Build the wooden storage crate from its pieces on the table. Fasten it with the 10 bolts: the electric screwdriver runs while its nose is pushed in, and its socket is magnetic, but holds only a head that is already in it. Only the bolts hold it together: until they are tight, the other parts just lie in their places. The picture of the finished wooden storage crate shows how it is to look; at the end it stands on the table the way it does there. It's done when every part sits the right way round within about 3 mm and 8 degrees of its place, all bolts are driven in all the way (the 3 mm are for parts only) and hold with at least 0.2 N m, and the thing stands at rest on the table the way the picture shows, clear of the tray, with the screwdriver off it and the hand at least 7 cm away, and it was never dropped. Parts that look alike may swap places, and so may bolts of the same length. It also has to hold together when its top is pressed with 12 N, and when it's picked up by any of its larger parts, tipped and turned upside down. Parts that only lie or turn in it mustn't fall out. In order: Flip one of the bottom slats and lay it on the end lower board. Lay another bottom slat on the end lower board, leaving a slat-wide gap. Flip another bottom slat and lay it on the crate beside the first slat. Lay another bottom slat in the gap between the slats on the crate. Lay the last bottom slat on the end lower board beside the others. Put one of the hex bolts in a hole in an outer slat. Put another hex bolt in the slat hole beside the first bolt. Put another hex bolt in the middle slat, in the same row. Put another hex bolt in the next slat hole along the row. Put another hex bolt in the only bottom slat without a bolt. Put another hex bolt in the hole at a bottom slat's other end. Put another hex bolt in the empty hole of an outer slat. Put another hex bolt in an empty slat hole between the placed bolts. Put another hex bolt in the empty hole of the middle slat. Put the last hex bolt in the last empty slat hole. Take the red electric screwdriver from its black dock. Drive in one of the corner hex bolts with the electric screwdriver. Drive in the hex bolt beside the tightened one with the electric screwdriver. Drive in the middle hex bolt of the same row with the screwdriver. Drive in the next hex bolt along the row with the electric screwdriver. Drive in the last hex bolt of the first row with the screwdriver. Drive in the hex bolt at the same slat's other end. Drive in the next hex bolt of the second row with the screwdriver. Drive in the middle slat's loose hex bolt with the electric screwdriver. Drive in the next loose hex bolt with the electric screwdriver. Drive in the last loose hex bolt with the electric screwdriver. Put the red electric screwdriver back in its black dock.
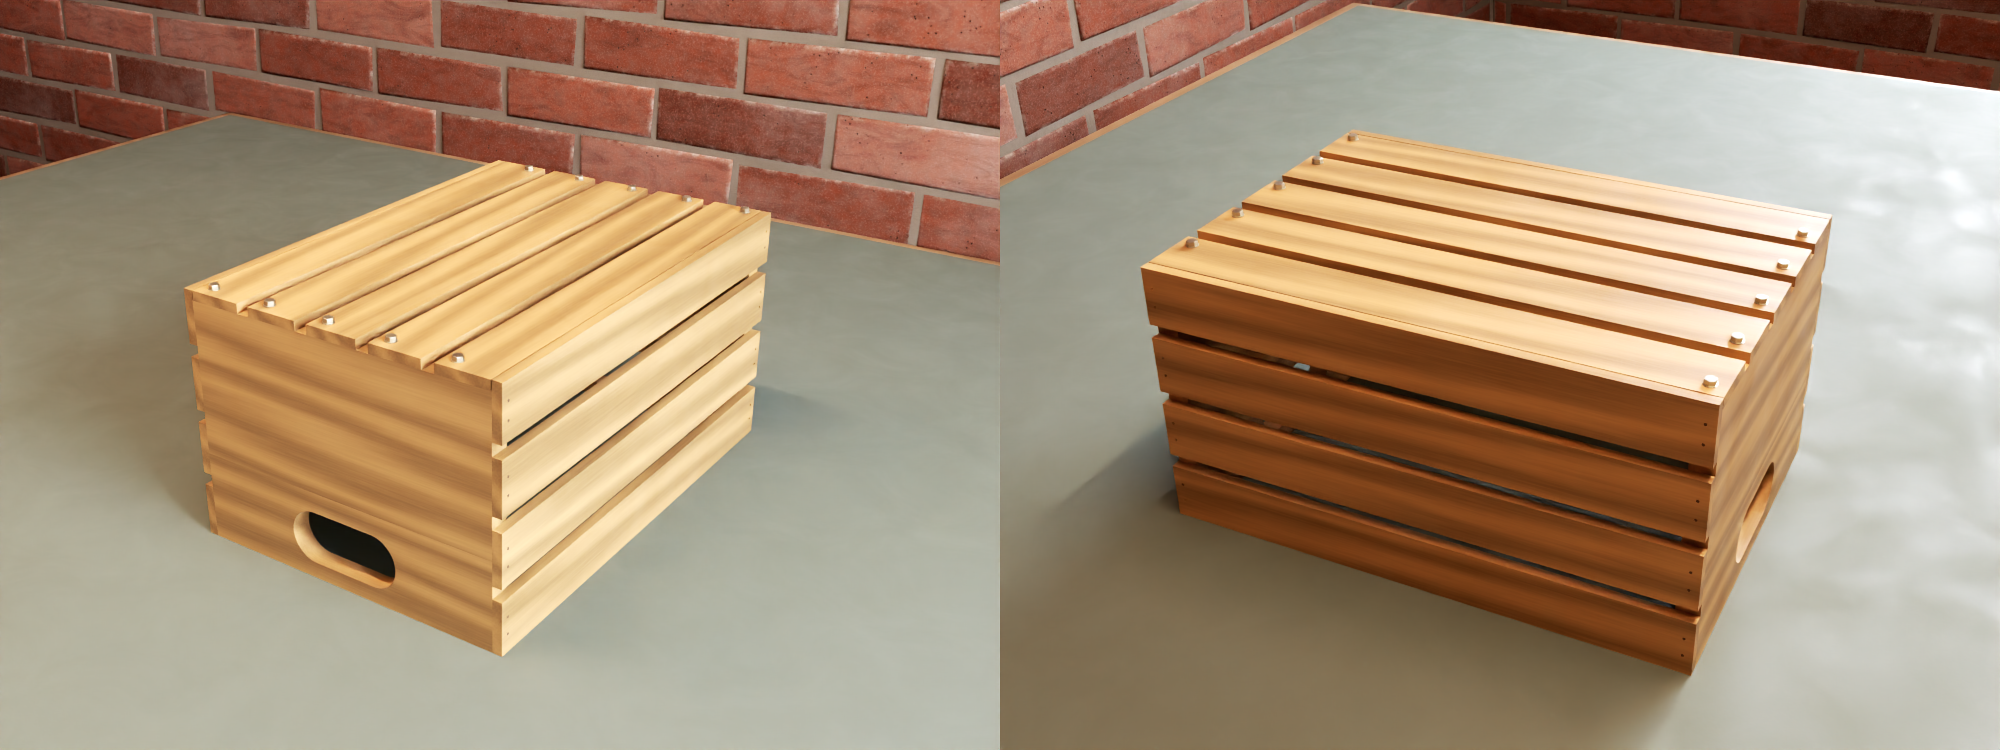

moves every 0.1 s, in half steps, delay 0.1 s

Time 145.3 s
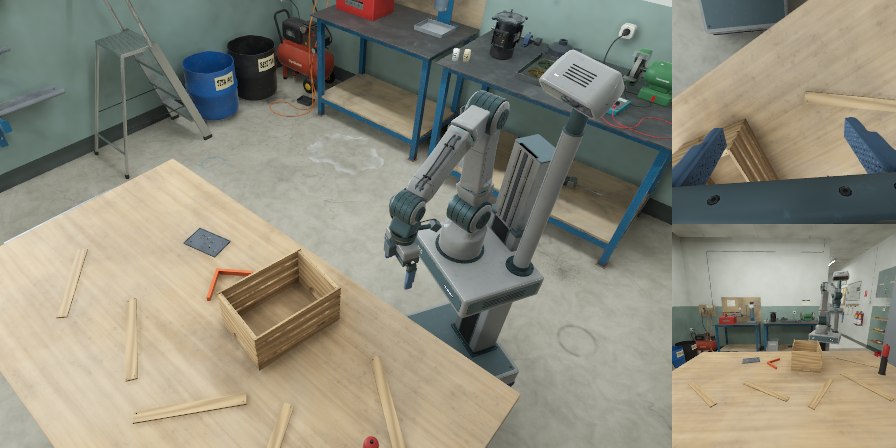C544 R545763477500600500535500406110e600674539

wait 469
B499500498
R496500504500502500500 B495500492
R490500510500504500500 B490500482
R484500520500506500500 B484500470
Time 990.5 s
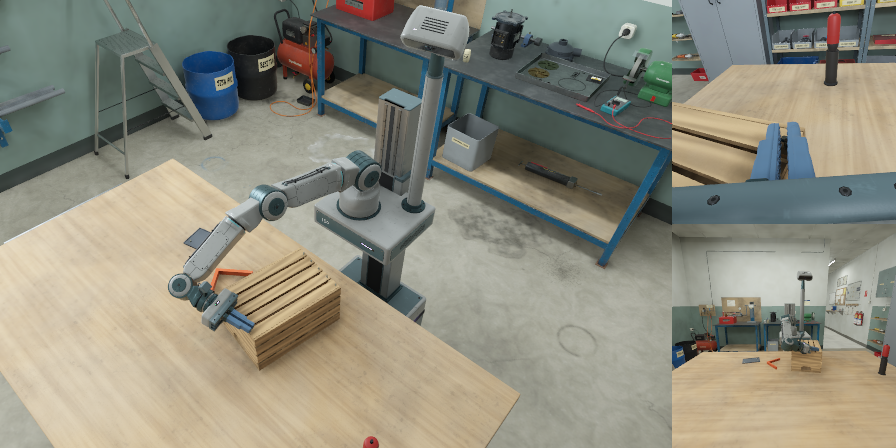C544 R444799454587524457455502411006e450756540

hold
hold
hold
hold
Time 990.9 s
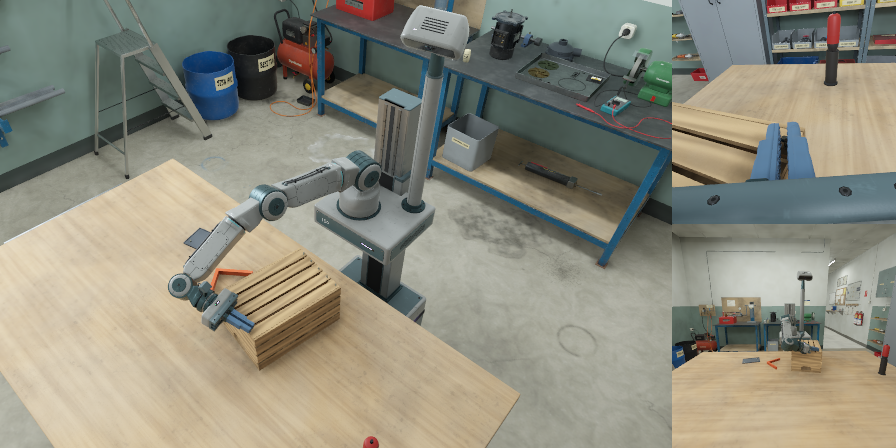C544 R444799454587524457455502411006e450756540

hold
hold
hold
hold
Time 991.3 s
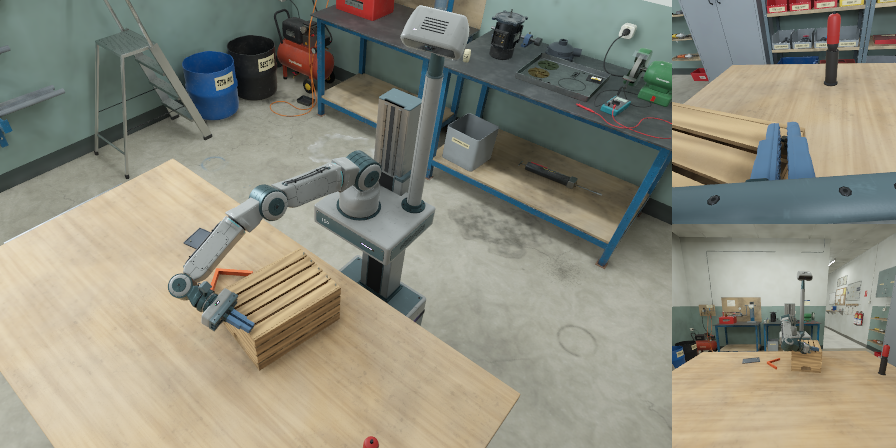C544 R444799454587524457455502411006e450756540

hold
hold
hold
hold
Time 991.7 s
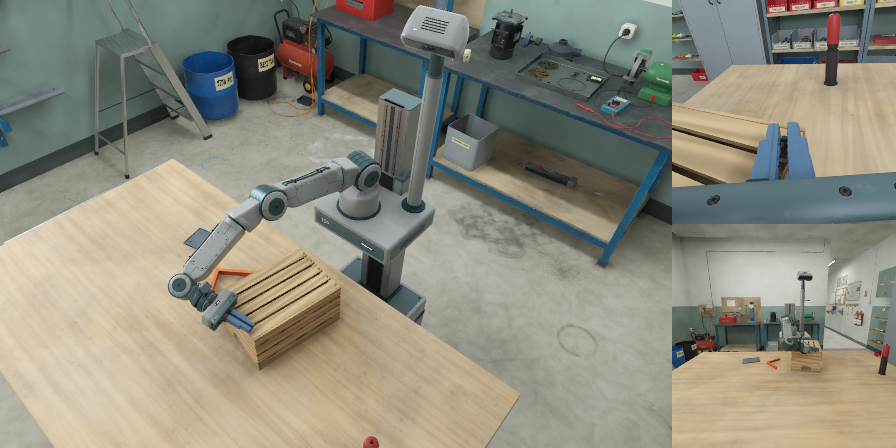C544 R444799454587524457455502411006e450756540

hold
hold
hold
hold
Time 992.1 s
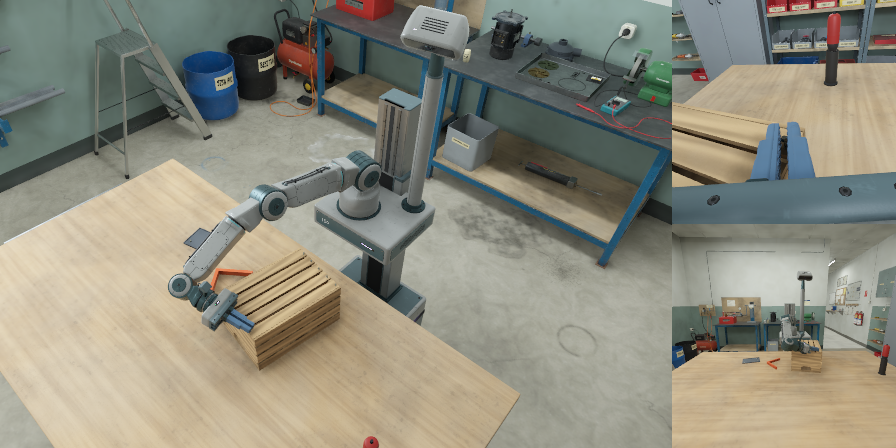C544 R444799454587524457455502411006e450756540

hold
hold
hold
hold
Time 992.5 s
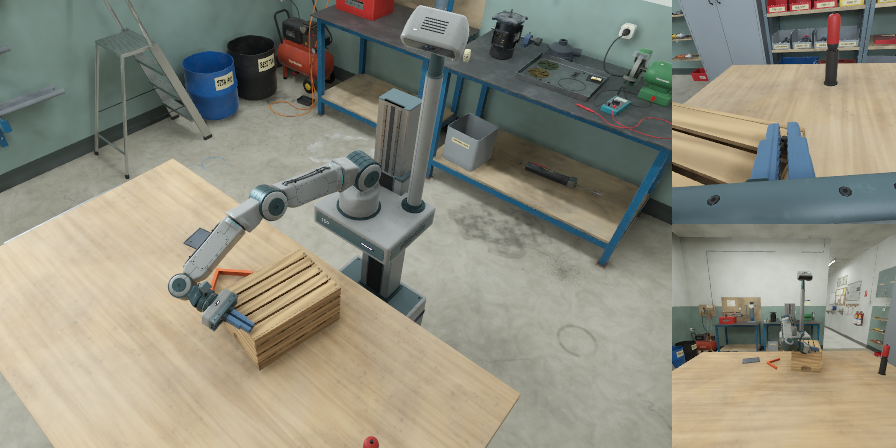C544 R444799454587524457455502411006e450756540

hold
hold
hold
hold
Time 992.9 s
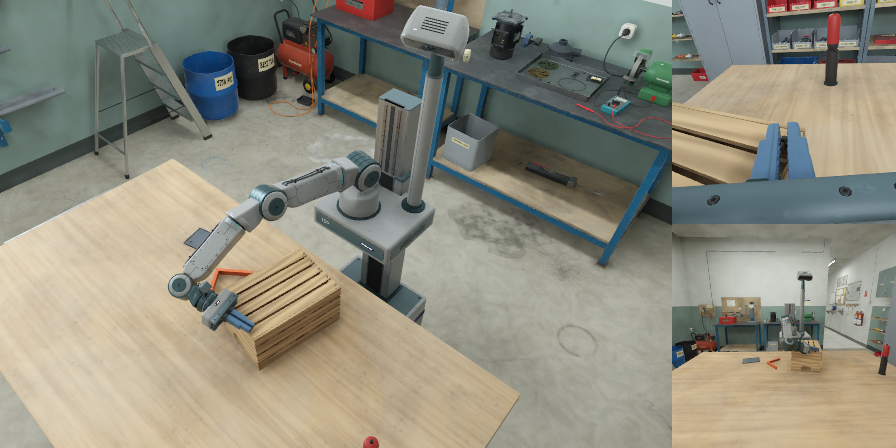C544 R444799454587524457455502411006e450756540

hold
hold
hold
hold
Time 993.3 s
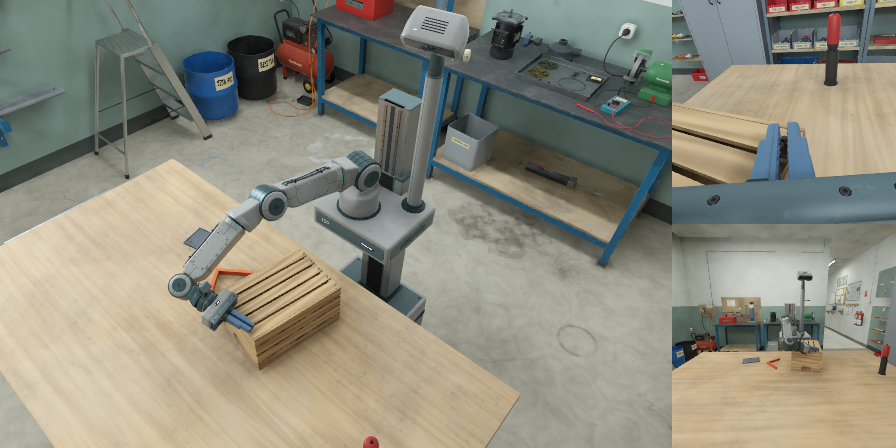C544 R444799454587524457455502411006e450756540

hold
hold
hold
hold
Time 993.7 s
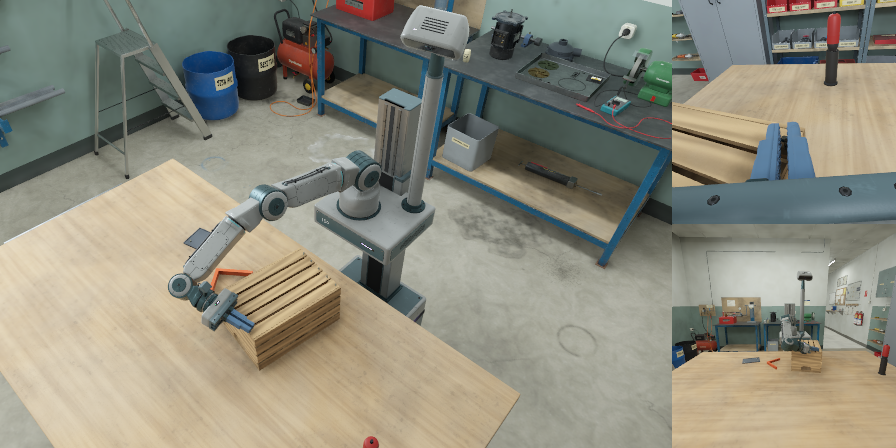C544 R444799454587524457455502411006e450756540

hold
hold
hold
hold
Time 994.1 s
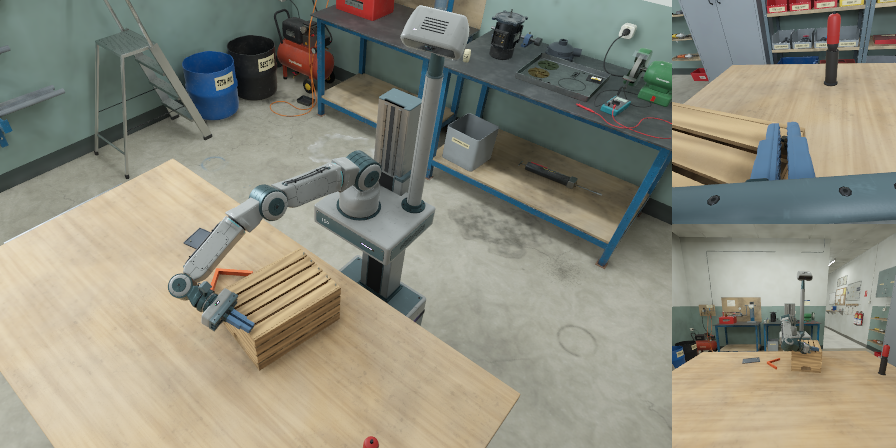C544 R444799454587524457455502411006e450756540

hold
hold
hold
hold
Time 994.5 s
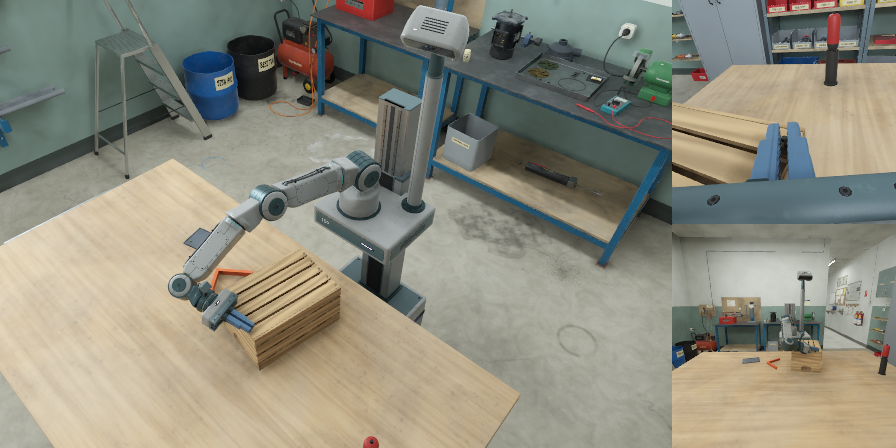C544 R444799454587524457455502411006e450756540

hold
hold
hold
hold
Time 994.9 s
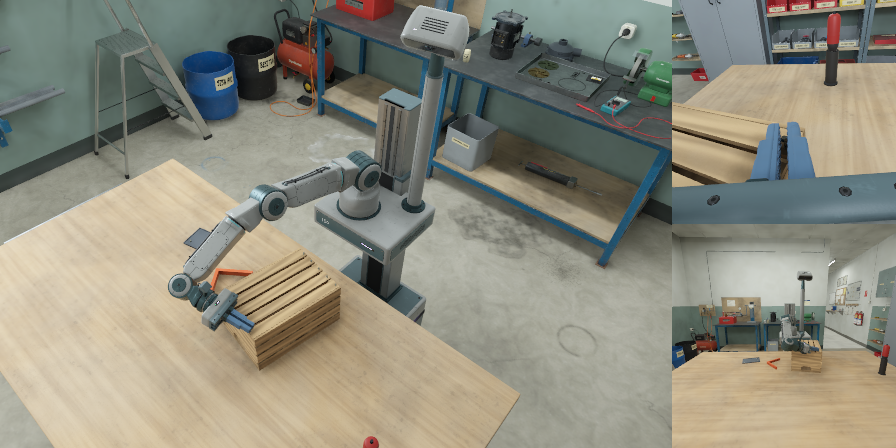C544 R444799454587524457455502411006e450756540

hold
hold
hold
hold
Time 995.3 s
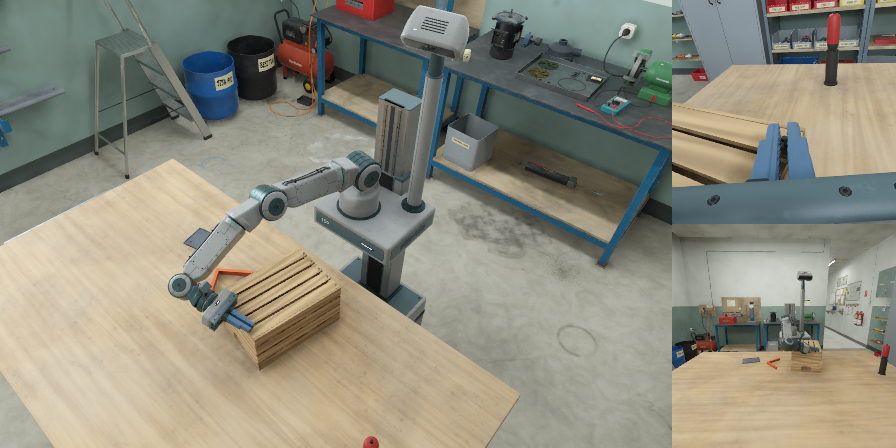C544 R444799454587524457455502411006e450756540

R500502500
R501504499
R503506500
hold
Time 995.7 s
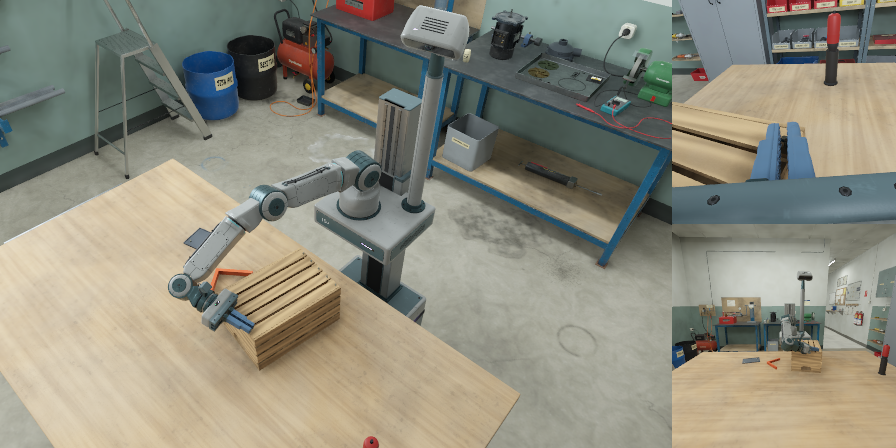C544 R444799454587524457455502411006e450756540

R500502500500500500514
R500500500500500500507
hold
hold
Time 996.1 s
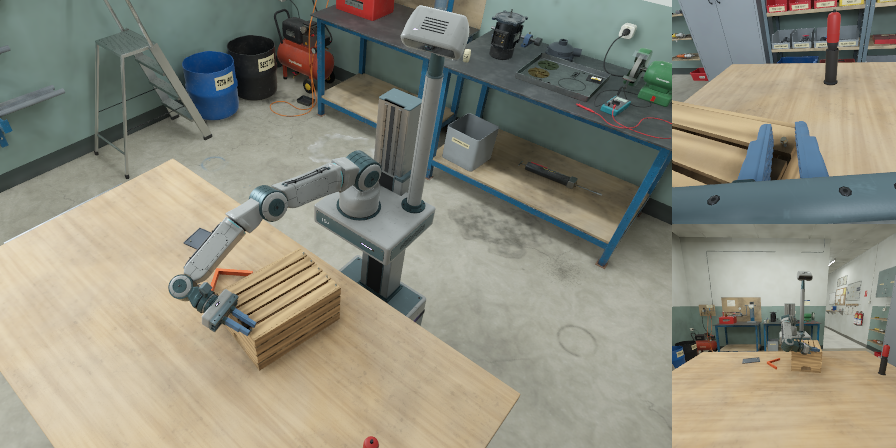C544 R444800454587524457455502411013e450756540

R500500500
hold
hold
hold
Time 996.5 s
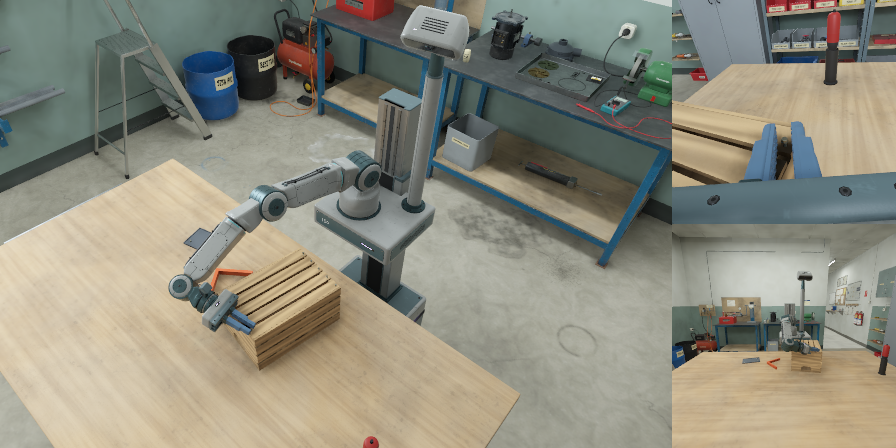C544 R444800454587524457455502411013e450756540

hold
hold
hold
hold
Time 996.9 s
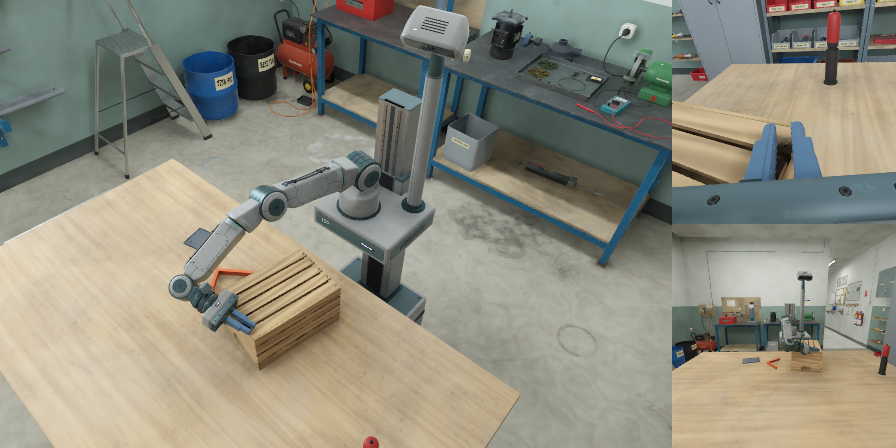C544 R444800454587524457455502411013e450756540

hold
hold
hold
hold
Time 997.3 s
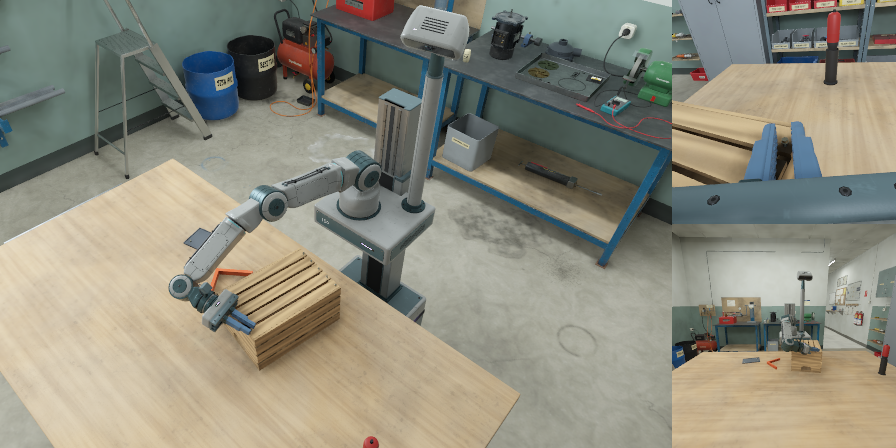C544 R444800454587524457455502411013e450756540

hold
hold
hold
hold
